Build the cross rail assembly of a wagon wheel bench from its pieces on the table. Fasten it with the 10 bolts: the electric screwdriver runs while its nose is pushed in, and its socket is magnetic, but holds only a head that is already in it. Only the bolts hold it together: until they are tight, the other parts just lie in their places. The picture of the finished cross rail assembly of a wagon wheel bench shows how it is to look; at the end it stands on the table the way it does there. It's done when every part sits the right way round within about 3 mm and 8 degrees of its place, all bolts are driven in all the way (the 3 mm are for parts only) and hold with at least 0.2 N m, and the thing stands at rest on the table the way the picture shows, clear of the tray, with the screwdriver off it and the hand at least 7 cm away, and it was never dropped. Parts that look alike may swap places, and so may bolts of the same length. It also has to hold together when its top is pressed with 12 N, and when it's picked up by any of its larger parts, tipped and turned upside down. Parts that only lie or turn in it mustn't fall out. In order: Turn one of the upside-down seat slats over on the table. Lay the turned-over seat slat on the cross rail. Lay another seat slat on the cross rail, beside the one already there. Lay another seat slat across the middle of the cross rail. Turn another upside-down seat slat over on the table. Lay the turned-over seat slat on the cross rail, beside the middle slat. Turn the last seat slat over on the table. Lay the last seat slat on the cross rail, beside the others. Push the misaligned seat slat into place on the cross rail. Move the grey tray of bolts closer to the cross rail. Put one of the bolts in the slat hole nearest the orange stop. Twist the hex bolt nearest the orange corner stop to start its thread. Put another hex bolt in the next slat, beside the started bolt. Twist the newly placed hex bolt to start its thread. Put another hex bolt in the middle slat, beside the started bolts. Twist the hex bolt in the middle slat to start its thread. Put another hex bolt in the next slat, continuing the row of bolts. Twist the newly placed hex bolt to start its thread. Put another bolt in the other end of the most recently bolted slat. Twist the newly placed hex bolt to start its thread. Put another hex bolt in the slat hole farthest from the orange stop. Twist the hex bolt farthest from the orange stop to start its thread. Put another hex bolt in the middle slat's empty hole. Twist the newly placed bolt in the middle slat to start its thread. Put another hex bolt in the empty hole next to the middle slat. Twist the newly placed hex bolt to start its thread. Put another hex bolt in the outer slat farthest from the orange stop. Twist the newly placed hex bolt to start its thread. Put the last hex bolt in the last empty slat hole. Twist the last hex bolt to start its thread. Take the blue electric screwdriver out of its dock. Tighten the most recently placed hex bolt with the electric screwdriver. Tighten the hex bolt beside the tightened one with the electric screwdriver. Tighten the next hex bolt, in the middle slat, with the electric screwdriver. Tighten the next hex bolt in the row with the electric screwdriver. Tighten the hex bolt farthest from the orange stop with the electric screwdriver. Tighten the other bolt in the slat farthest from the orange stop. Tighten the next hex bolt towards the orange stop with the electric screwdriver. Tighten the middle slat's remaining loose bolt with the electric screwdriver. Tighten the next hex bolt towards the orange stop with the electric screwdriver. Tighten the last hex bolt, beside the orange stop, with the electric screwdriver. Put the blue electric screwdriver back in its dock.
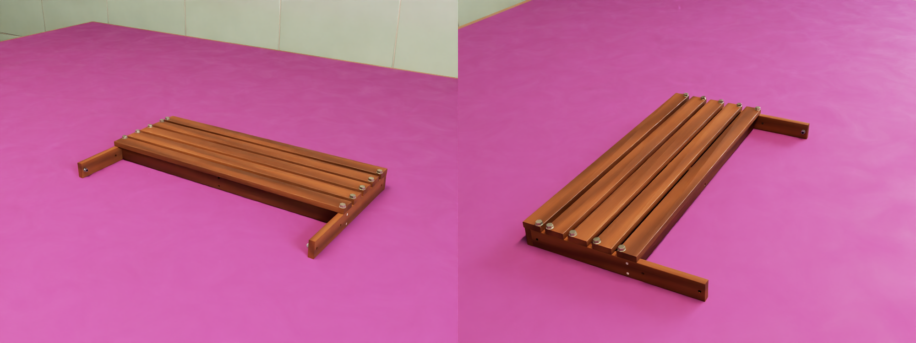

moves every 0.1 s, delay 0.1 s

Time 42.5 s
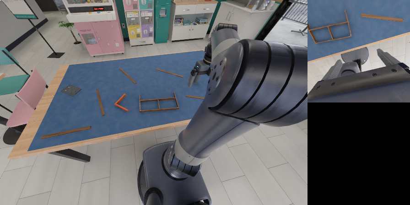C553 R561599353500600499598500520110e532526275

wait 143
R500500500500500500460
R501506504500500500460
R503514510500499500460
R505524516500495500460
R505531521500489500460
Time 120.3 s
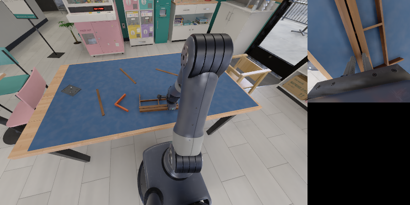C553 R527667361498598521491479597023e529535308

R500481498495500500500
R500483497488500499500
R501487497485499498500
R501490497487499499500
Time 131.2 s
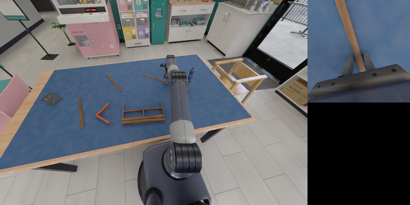C553 R535669440500600500544500590032e534592357

hold
R500500499
R500500499500500500495
hold
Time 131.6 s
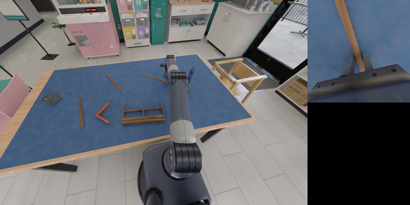C553 R535669440500600500544500590022e534593357

R500499499501500500495
hold
R501498499500500500495
hold
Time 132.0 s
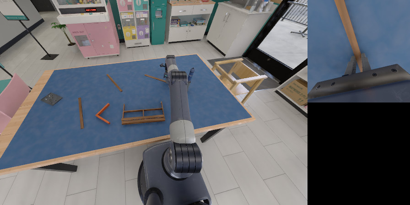C553 R535669440500600500544500590018e534592357

hold
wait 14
R500497498
R499488496
R497478491
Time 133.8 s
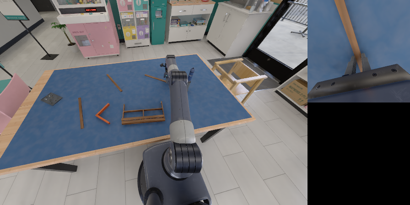C553 R535667440500600500544500590018e534589357

R493472478500499500500
R490473465499497500500
R487479456497494501500
R485488452496491501500
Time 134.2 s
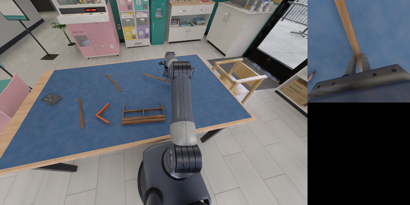C553 R531656426500600499540501592018e532568348

R484495451496490501500
R485498451496491501500
R485499450495491500500
R484499450495490500500
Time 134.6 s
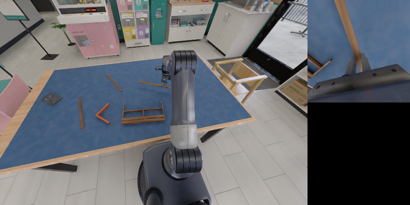C553 R523655405500600493526507596018e528552336

R485500450496490501500
R485500449496490501500
R485499449496490501500
R484499448496490501500
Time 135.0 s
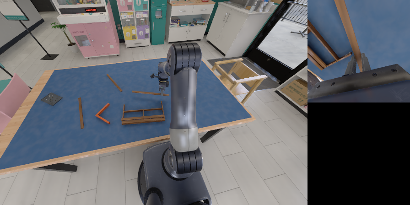C553 R516655383500599487511513599018e525543326

R485499449496490501500
R485499449495491501500
R486499451496491501500
R486502453496492501500
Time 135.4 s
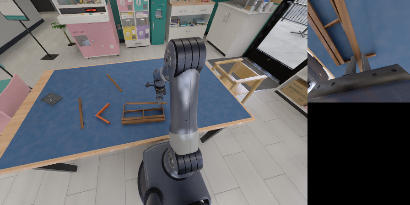C553 R510655361501598481496519598018e522535315

R489510462498495500500
R493517475499498500500
R496517488
R499514496
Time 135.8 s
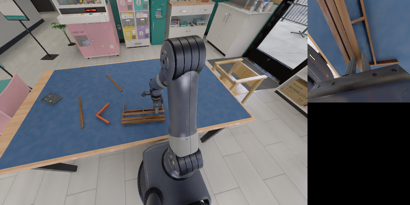C553 R506661349502598479491521597018e519535314

hold
R501501500
hold
hold
hold
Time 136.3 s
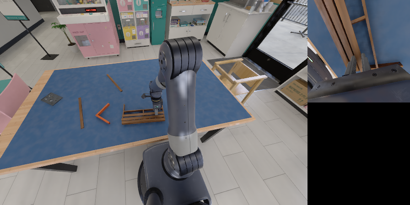C553 R506663349502598479491521597018e519536315

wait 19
R500500499
R500501499
R501502499
R501502499
hold
hold
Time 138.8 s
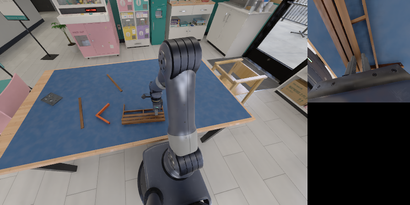C553 R506664349502598479491521597018e518536316

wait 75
R500500499500500500514
R500500499500500500505
hold
hold
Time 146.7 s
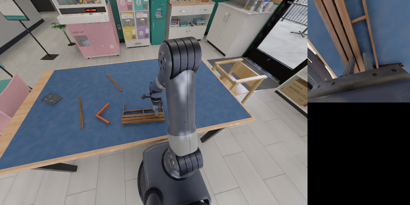C553 R506664349502598479491521597023e518536316

R501497500
R501489500
R500482500502500501500
R500481502509500501500
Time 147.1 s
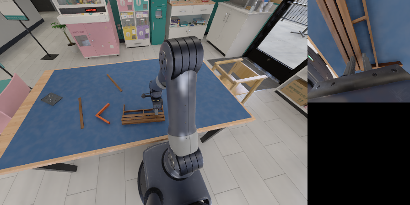C553 R506660349501598481491519598023e519534312

R500484503514500501500
R500487502513500501500
R500491502510500501500
R501495501505500501500
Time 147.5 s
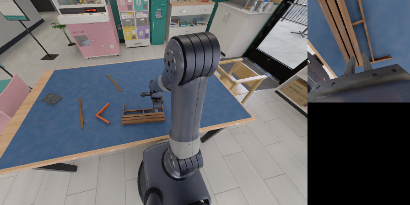C553 R505654350500600499491501600023e522529302

hold
hold
R500500500
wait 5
B500502500
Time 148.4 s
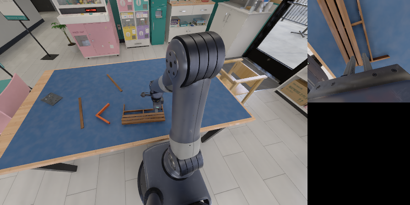C553 R505654350500600500491500600023e522528301

B500509500
B500520500
B500531500
B500542500
